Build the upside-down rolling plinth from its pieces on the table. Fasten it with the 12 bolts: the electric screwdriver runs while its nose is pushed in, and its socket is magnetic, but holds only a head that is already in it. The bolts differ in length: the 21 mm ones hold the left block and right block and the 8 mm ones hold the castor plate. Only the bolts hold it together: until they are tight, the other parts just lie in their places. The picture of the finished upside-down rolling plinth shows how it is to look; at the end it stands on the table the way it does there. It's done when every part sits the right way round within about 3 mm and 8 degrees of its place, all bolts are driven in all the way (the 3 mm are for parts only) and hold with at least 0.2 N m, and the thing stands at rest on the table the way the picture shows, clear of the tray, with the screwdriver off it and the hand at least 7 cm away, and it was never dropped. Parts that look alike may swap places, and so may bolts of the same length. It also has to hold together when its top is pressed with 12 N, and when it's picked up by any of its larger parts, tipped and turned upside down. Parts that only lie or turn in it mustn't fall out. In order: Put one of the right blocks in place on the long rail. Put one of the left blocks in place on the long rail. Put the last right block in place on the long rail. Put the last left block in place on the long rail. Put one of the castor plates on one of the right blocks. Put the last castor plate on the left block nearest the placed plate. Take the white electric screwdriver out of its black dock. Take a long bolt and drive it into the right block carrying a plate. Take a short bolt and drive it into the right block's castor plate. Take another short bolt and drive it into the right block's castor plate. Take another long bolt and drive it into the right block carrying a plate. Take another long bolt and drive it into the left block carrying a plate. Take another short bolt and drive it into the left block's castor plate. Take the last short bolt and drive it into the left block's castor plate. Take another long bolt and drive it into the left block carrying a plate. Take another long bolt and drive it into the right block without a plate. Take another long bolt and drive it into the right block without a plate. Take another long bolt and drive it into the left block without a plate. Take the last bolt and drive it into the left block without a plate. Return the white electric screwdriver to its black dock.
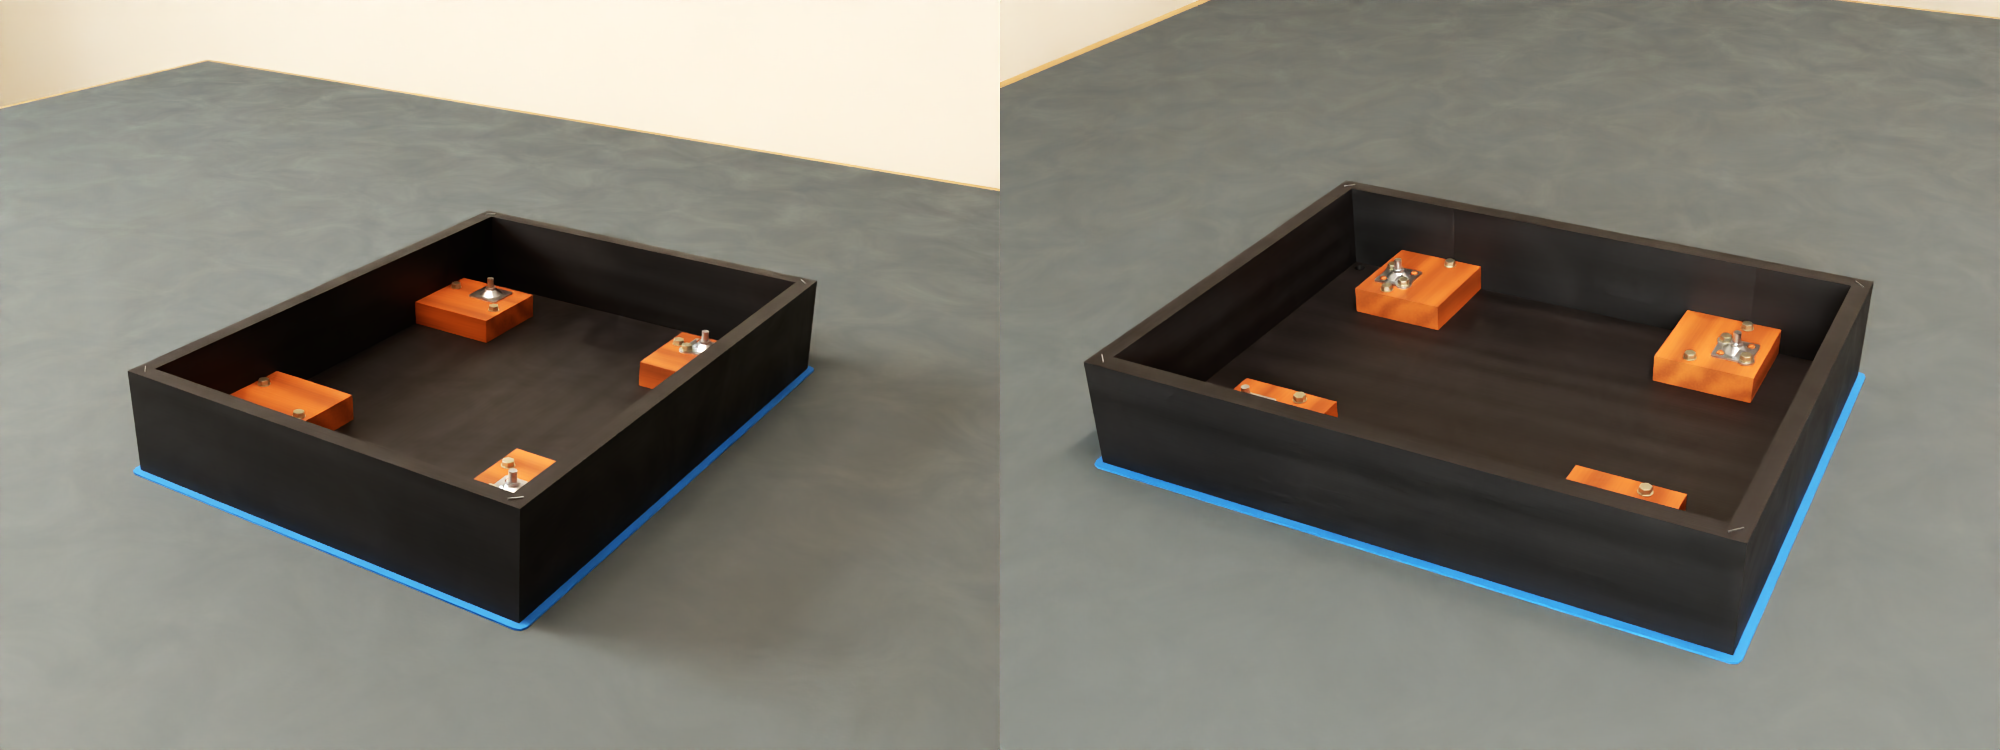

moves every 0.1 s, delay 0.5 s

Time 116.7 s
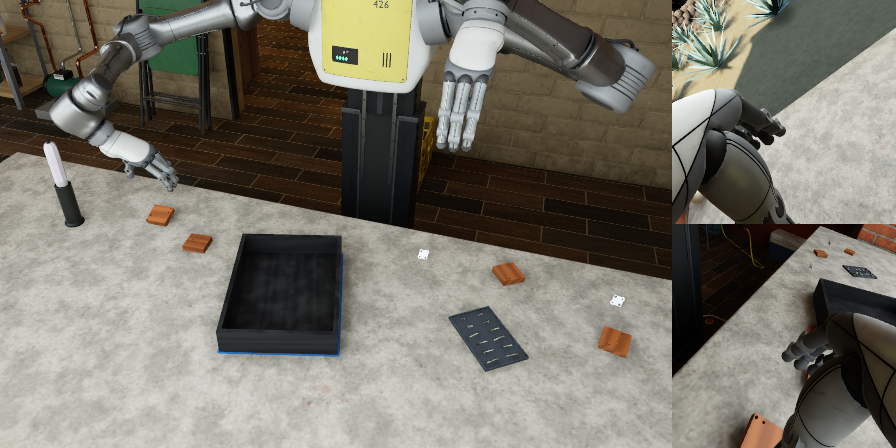C536 R387681547509595530596500470099t509494634i525609636m506609635r489609631e372621620 L546596450500600500531500595104t509510633i525388635m506387635r489387631e625596494

R502525502t498486498i501499497m500489500r500484500
R504527506t496476500i501506498m500495500r500489500
R503524508t496476500i501510499m500501500r500496500
R503515506t498486500i501509500m500506500r500504500
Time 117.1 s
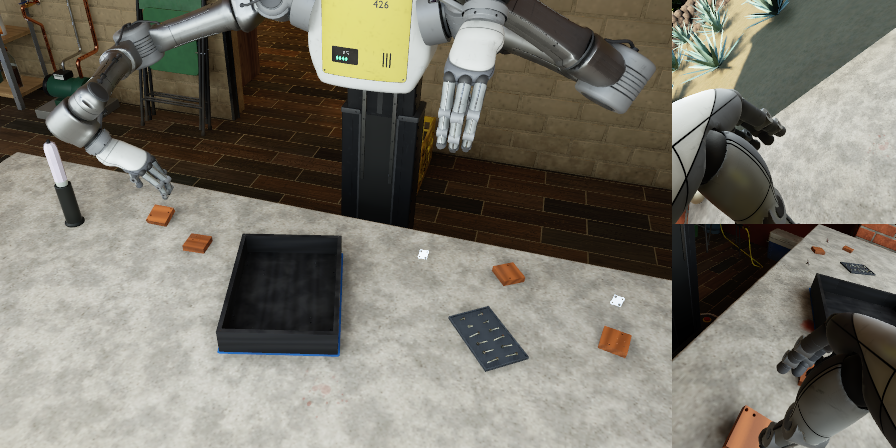C536 R387685544510595531596500470049t515528636i524589638m506598635r489604631e373624616 L546596450500600500531500595104t509510633i525388635m506387635r489387631e625596494

Rr500504500
R501499501
hold
hold
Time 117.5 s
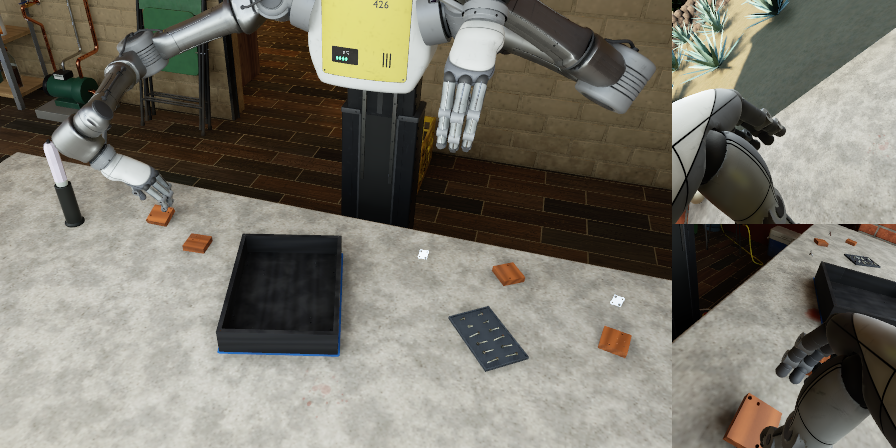C536 R387696545510595531596500470063t512513634i525591636m506592636r489593631e375630616 L546596450500600500531500595104t509510633i525388635m506387635r489387631e625596494

hold
hold
hold
hold
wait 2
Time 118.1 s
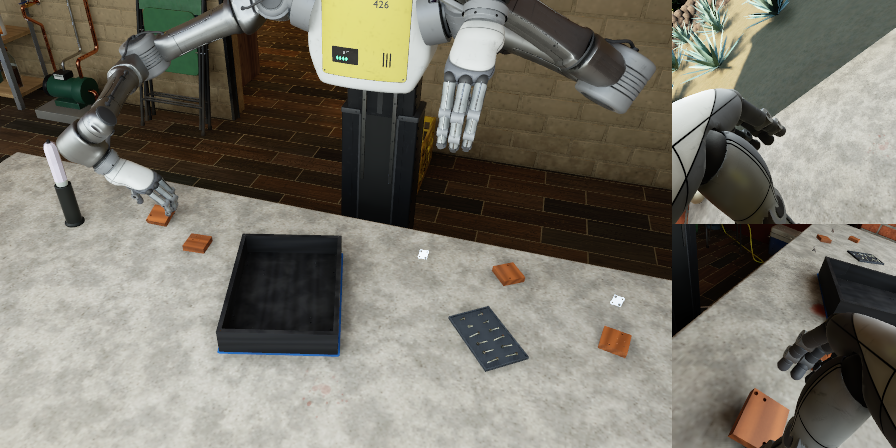C536 R388697546509595530596500470074t511506634i525596636m506596636r489596631e376630616 L546596450500600500531500595104t509510633i525388635m506387635r489387631e625596494

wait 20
R500503502
R500509505t500498500i500502500
R500515507t500501500i500499500m500499500r500499500
R500518509t500506500i499497500m500498500r500496500
R500517508t500514500i499493500m500496500
R501514506t501523498i499488500m500493499
R502508504t501526496i499485499m500490499
Rt499492500i501503500m500501500
R501500501t498485500i501505499
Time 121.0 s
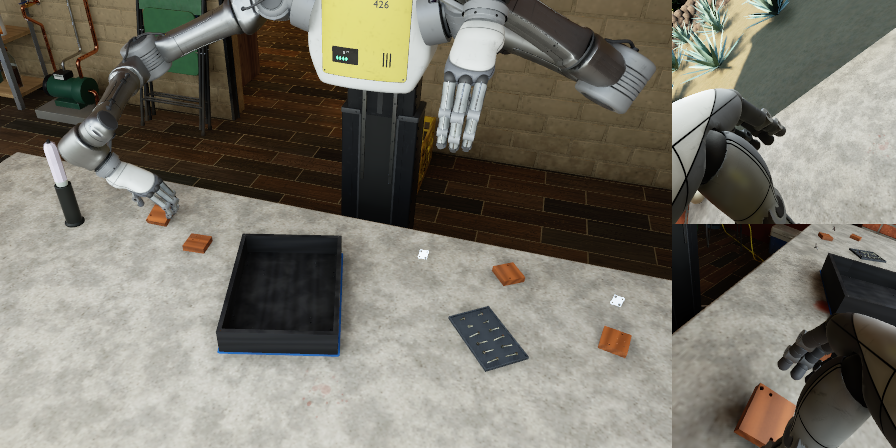C536 R387702548509595530595500470075t511505634i525596636m506596636r489596631e377633617 L546596450500600500531500595104t509510633i525388635m506387635r489387631e625596494

Rt498490500i501501499m500501500
Rt501513499i500492500m500495500r500496500
Rt503528496i499485499m500491499r500493500
Rt503533493i499484498m500491498r500492500
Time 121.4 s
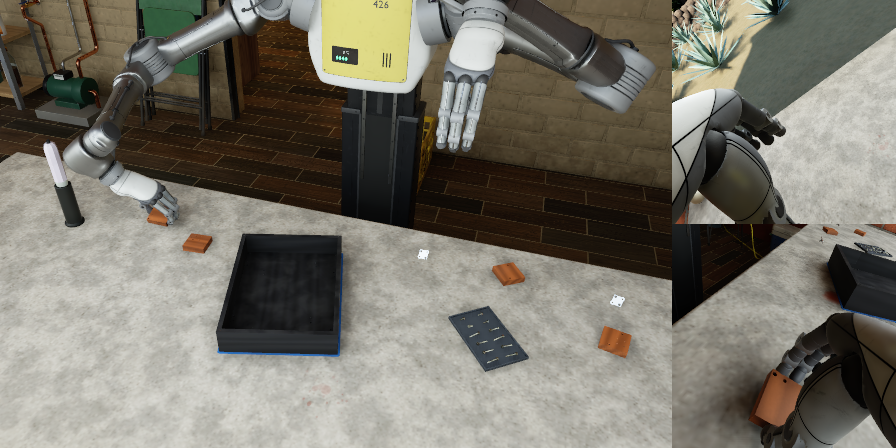C536 R387707550509595530596500470050t514522634i524588636m506589635r489593631e378634618 L546596450500600500531500595104t509510633i525388635m506387635r489387631e625596494

R501499501t502525494i499485498
Rt502526494i499484498m500491499
Rt502526494
Rt502526494
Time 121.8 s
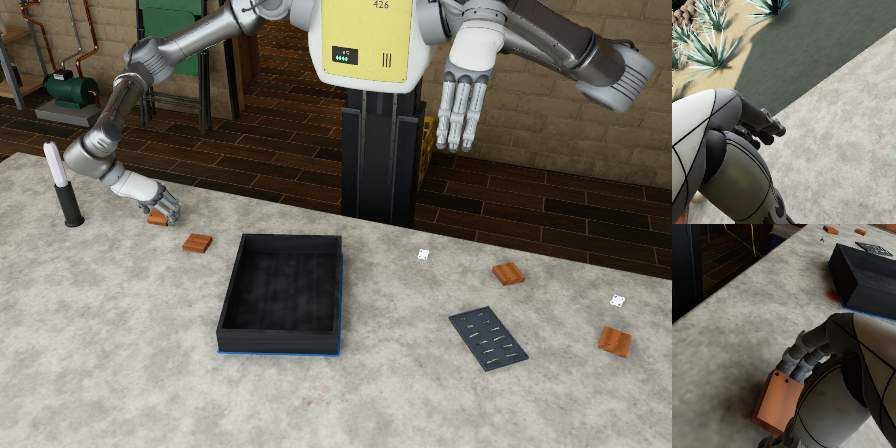C536 R387708550509595530596500470053t513518634i525586635m506588635r489590631e378635618 L546596449500600500531500595104t509510633i525388635m506387635r489387631e625596494

Rt502526493
R501497501t502526493m500492498
R501489501t502527493
R501479501t502526493
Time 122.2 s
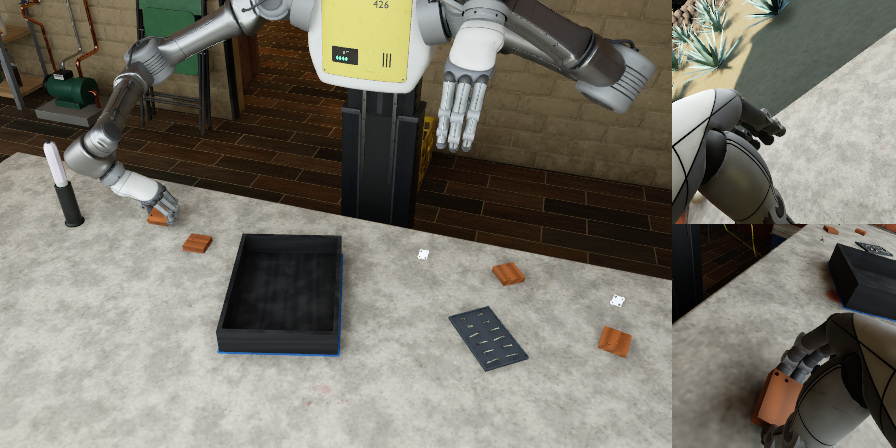C536 R387708550509595530596500470049t514521634i525585635m507587635r489588632e378635618 L546596450500600500531500595104t509510633i525388635m506387635r489387631e625596494

R501468500t502526493
R501461499t502526493
R500464500t502526493
R500473501t501526493
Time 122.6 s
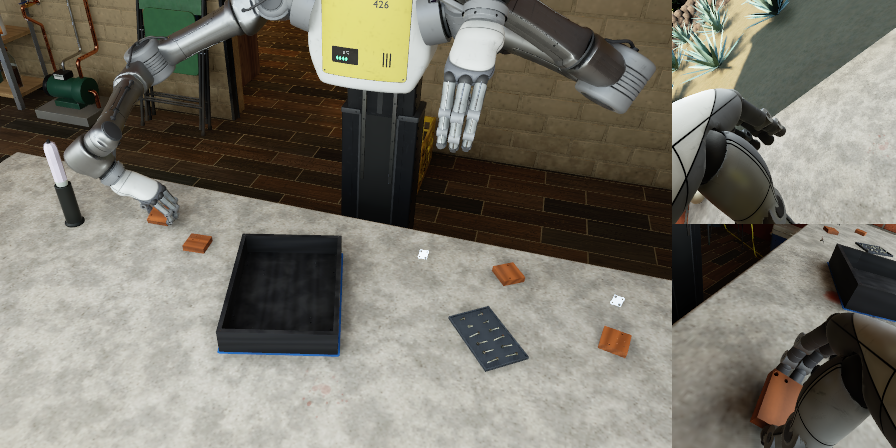C536 R387706550509595530596500471049t514521634i525585636m507587635r489588632e377634619 L546596449500600500531500595104t509510633i525388635m506387635r489387631e625596494

R501486501t501526494
Rt501526494
R501499501t501526494
Rt501526493
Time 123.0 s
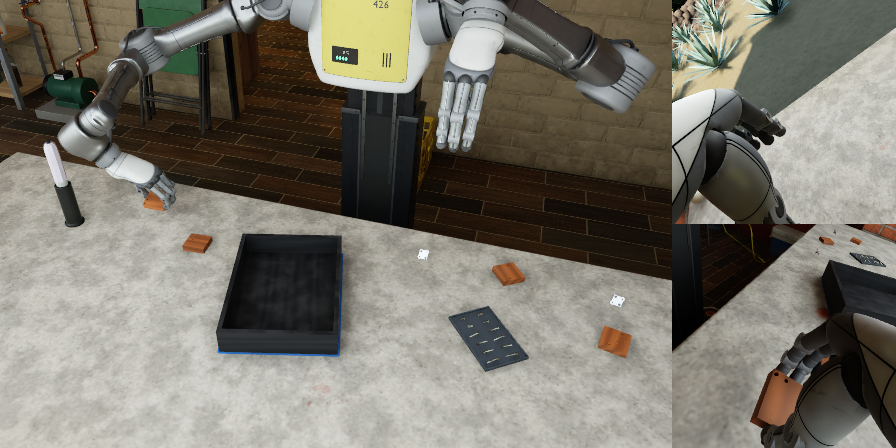C536 R387692549509595530596501471049t514521634i525585636m507587635r489588632e374626621 L546596450500600500531500595104t509510633i525388635m506387635r489387631e625596494

Rt501527493
Rt501527493 B499503500
Rt501526494r500496499 B496514500
Rt501526494 B493530500
Rt501527494 B490543500
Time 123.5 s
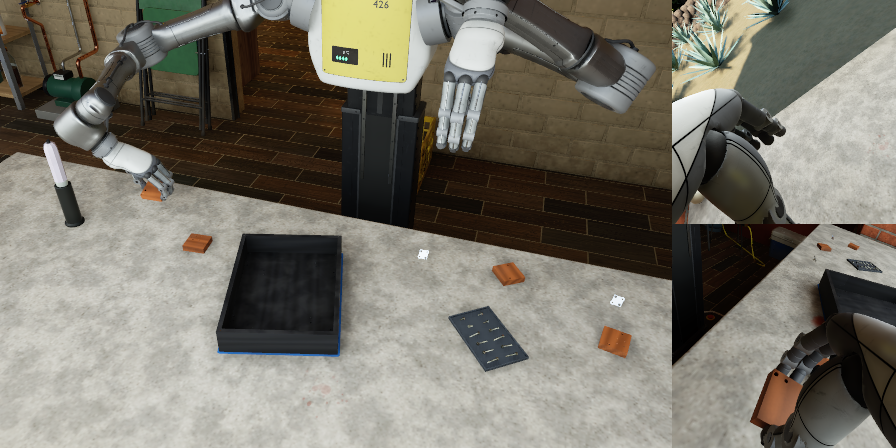C536 R387688550509595530596500470049t514521634i525585636m507586635r489588632e374625621 L546596449500600500531500595104t509510633i525388635m506387635r489387631e625596494

Rt501527494 B488549500
Rt501527493 B488547500
Rt501527493 B490539500
Rt501527493 B494524500
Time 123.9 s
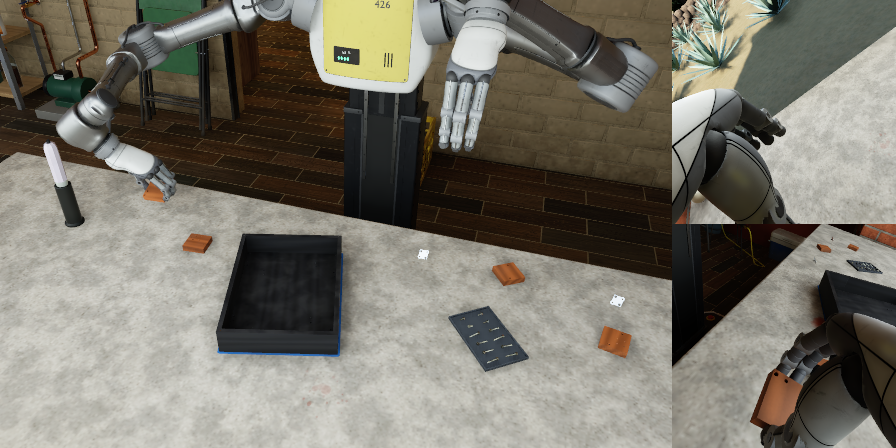C536 R392689549510595530596499470049t514521634i525585636m507586635r489587631e380625621 L551596449501600500531500595104t509510633i525388635m507387635r489387631e632596494

Rt501527493 B498509499
Rt501527493 B500501492
Rt501527493 B500499481
Rt501527493 B500500469
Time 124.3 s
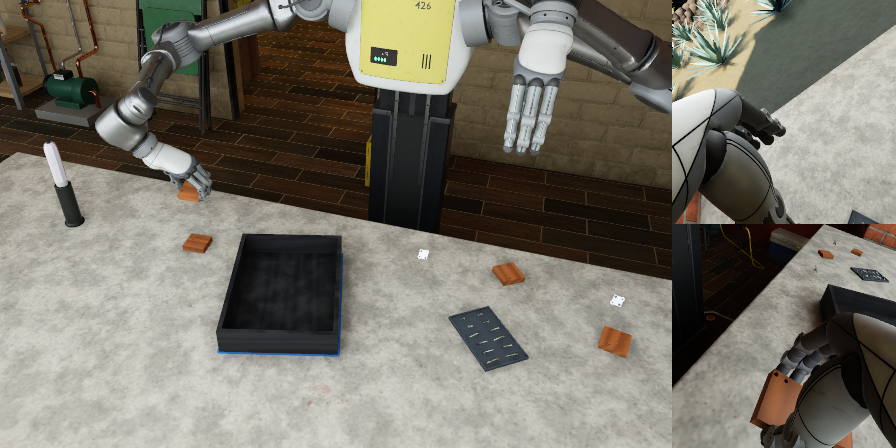C536 R415688547509595530596501471049t514521634i525585636m507586635r489587631e400625619 L575597447500600500531500595104t509510633i525388635m506387635r489387631e651596492

Rt501527493 B500500459
Rt501527493 B500500449
Rt501527493 B500500440
Rt501527493 B500500432
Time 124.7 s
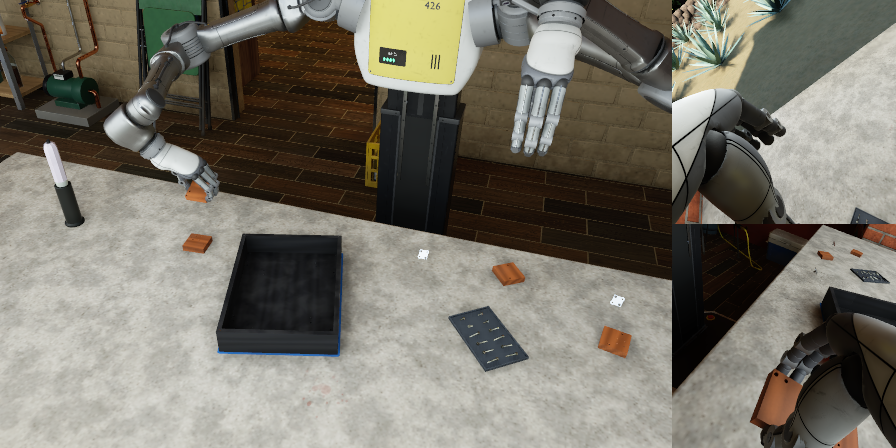C536 R413689551510595530595500468049t514521634i525585636m507586635r489587631e402625623 L569597446501600500534500594104t509510633i525388635m506387635r489387631e650596489

Rt501527493 B500500427
Rt501527493 B500500422
Rt501527493 B500500421
Rt501527493 B500500420
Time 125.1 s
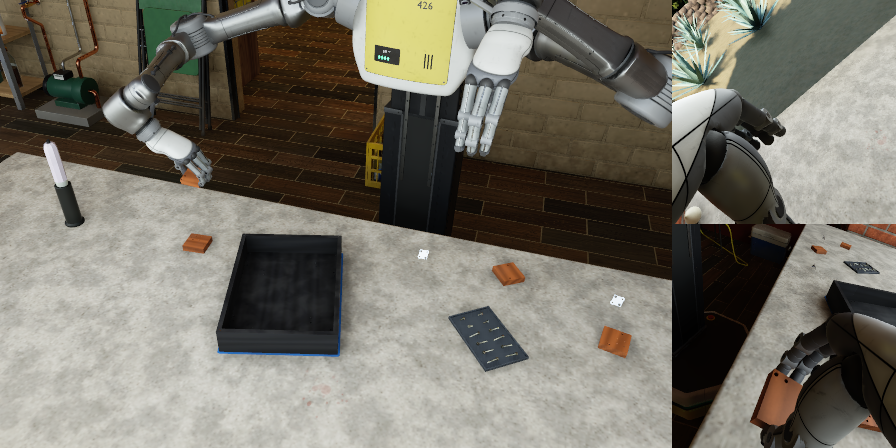C536 R407688572514595528589500454049t514521634i525585636m507586635r489587631e405625645 L546597446500600500547500588104t509510633i525388635m506387635r489387631e631596477

Rt501527493 B500500422
Rt501527493 B500500425
Rt501527493 B500500431
Rt501527493 B500500437
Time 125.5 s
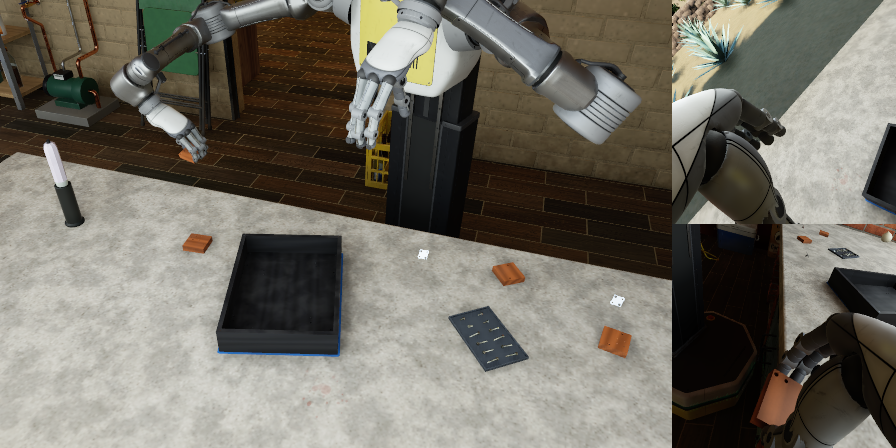C536 R401689607520595524576500436049t514521634i525585636m507586635r489587631e416625679 L508596453500600500566500575104t509510633i525388635m506387635r489387631e598596464

Rt501527493 B500500444
Rt501527493 B500500454
Rt501527493 B500500465
Rt501527493 B500500476
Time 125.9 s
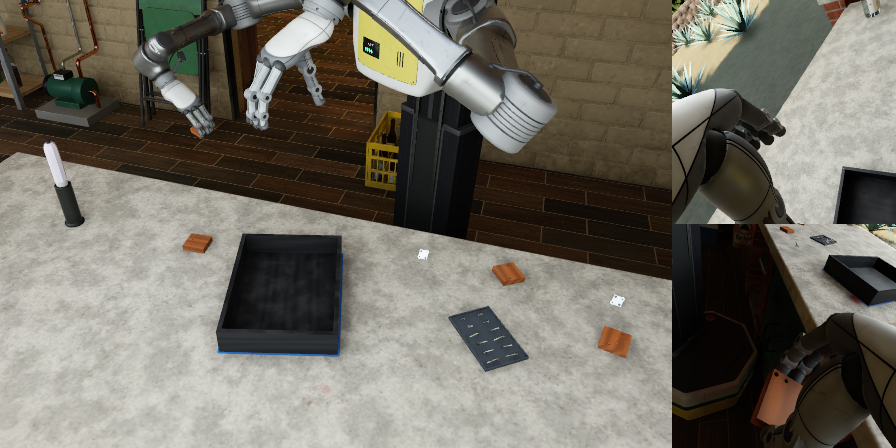C536 R403689642525595519560500420048t514521634i525585636m507586635r489587631e434625708 L474596468500600500581500559104t509510633i525388635m506387635r489387631e564595458

Rt501526493 B500500487
Rt500526493
Rt500526493
Rt500526493
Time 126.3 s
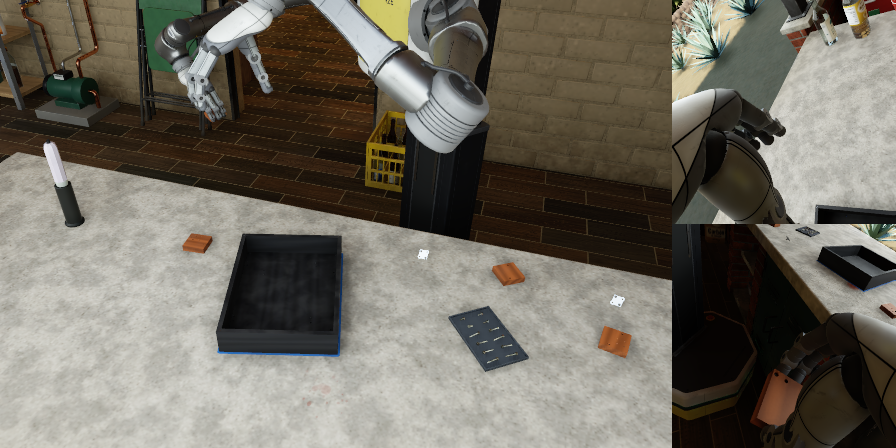C536 R408689663528595515548500413048t514521634i525585636m507586635r489587631e448625724 L454596481500600499588500547104t509510633i525388635m506387635r489387631e541595458

Rt500526493
Rt500526493
Rt500526493
Rt500526494
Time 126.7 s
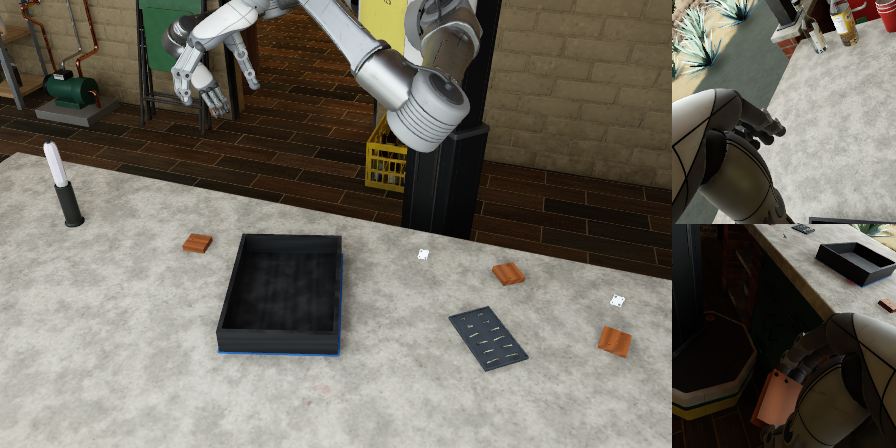C536 R410688666528595515546500411048t514521634i525585636m507586635r489587631e451625727 L451596483500600499589500545104t509510633i525388635m506387635r489387631e538596459

Rt500526494m499493499
Rt500526493
Rt500527493
Rt500527493
Rt500526493
Rt500526493
Rt500526493
Rt500526493
Rt500526493
Rt500526493
Rt500526493
Rt500526493
Rt499526493
Rt499526493
Rt499526493
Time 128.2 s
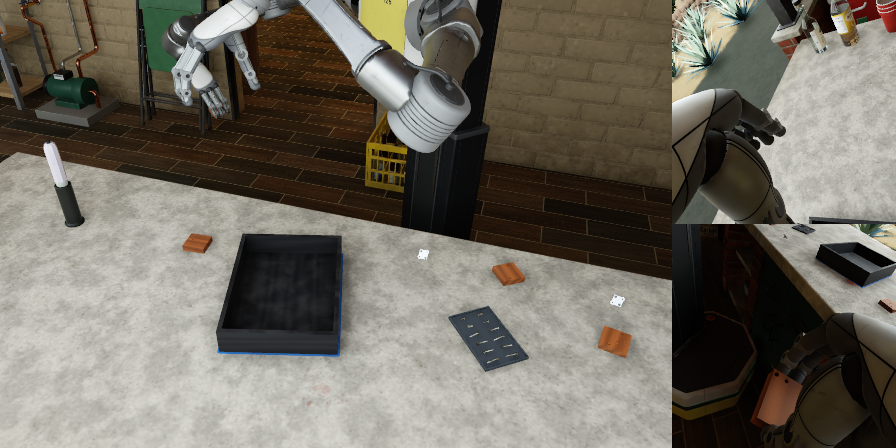C536 R409689666528595515546500411048t514521634i525585636m507587635r489587631e451625726 L451596483500600500589500545104t509510633i525388635m506387635r489387631e538596459

Rt499526493
Rt499526493
Rt499526493
Rt499526493
Rt499526493
Rt499526493
Rt499526493
Rt499526493
Rt499526493m501493498
Rt499526493
Rt499526493
Rt499526493m500493499
Rt499526493
Rt499526493
Rt498526493
Rt498526494
Rt498526494r501497500
Rt498526493
Rt498526493
Rt498526493i498485497
Rt498526493
Rt498526493
Rt498526494
Rt498526494
Rt498526494
Rt498526494
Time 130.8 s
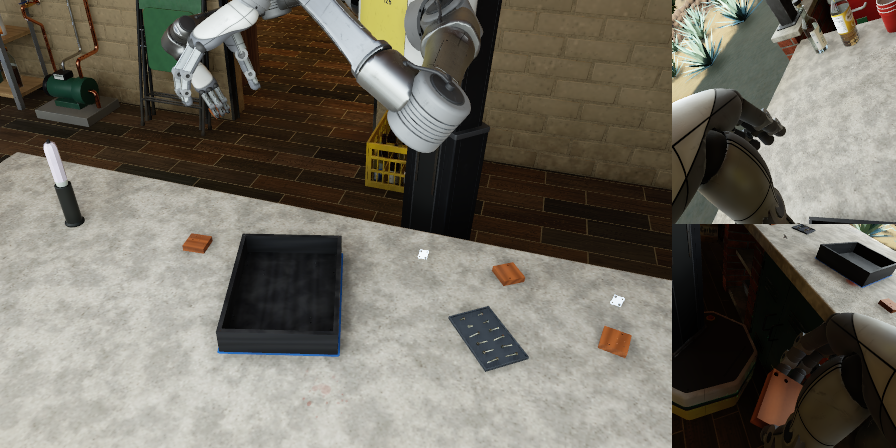C536 R409689666528595515546500411049t514521634i525585635m507587635r490588631e451625726 L451596483500600500589500545104t509510633i525388635m506387635r489387631e538596459

Rt498526493
Rt498526493
Rt498526493
Rt498526493
Rt498526493i499485498
Rt498526494
Rt498526494
Rt498526494
